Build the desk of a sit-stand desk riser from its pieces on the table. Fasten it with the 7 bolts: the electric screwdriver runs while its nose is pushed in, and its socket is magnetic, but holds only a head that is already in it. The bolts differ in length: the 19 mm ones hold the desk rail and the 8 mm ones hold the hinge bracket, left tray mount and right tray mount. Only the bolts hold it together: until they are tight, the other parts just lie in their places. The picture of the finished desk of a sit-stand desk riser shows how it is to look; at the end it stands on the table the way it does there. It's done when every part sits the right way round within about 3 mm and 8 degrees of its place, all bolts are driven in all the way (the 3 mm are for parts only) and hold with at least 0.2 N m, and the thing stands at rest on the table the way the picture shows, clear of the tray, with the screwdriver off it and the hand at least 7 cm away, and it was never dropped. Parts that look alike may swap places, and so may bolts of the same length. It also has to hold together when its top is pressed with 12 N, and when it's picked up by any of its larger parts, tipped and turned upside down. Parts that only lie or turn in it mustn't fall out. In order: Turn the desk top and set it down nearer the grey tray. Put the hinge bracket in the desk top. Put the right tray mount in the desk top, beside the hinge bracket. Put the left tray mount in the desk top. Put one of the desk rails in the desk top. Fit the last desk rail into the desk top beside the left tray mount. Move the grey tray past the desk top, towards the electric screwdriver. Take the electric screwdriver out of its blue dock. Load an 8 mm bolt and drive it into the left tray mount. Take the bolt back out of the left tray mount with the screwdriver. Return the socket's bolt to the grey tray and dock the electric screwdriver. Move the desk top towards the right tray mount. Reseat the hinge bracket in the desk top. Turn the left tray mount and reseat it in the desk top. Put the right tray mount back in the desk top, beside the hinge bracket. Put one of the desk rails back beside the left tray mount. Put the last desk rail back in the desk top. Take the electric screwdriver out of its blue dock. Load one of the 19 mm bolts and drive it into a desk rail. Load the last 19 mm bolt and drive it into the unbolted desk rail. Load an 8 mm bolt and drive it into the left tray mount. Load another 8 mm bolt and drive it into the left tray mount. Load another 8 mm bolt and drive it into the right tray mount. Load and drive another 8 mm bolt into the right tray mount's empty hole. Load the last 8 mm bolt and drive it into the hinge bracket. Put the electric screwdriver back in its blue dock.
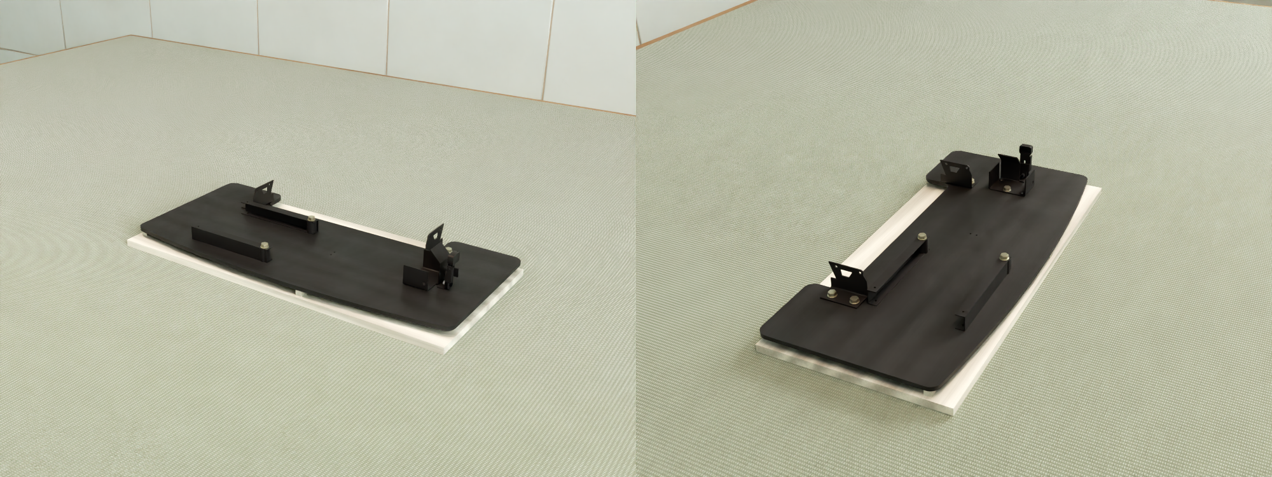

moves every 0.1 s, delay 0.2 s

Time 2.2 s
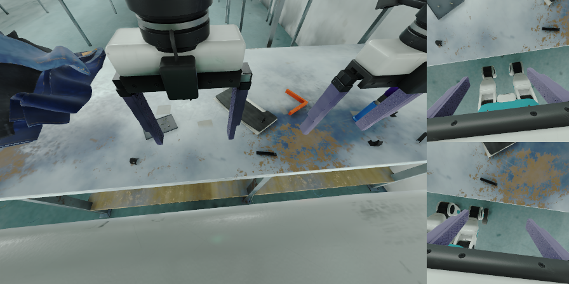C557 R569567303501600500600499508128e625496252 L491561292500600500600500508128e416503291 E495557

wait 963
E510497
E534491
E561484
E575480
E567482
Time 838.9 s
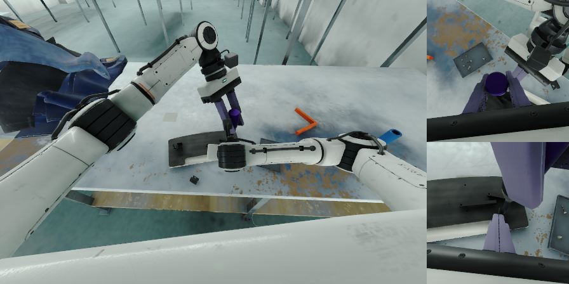C554 R514628332506582557599500490000e585575296 L519593332540585465431502428037e448552297 E494554

L498503500
hold
hold
hold
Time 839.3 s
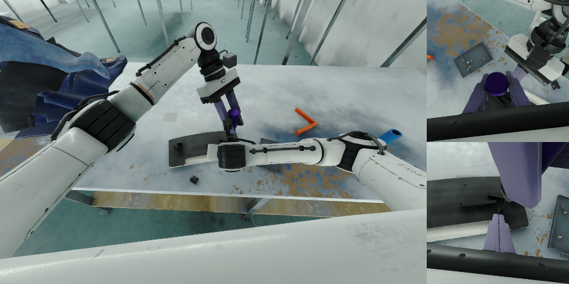C554 R514628332506582557599500490000e585575296 L519593332540584465431503427037e448553297 E494554

hold
hold
hold
hold
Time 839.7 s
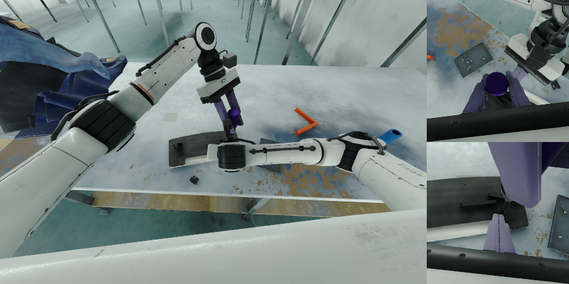C554 R514628332506582557599500490000e585575296 L519593332540584465431503428037e448553297 E494554

hold
hold
hold
hold
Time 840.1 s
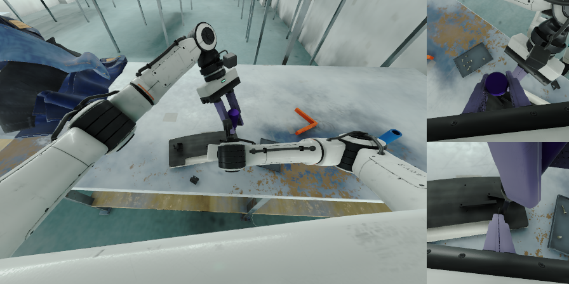C554 R514628331506582557599500490000e585575296 L519593332540584465431503427037e448553297 E494554

hold
hold
hold
R502502499
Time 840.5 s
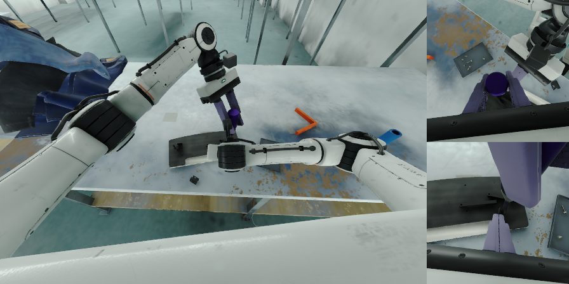C554 R514628331506582557599500490000e585575296 L519593332540584465431503427037e448553297 E494554

hold
hold
hold
hold
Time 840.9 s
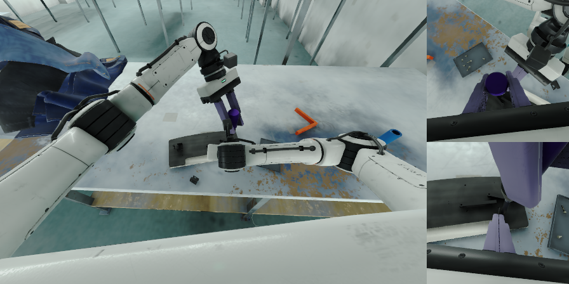C554 R514628331506582557599500490000e585575296 L519593332540584465431502427037e448552297 E494554

hold
hold
hold
hold
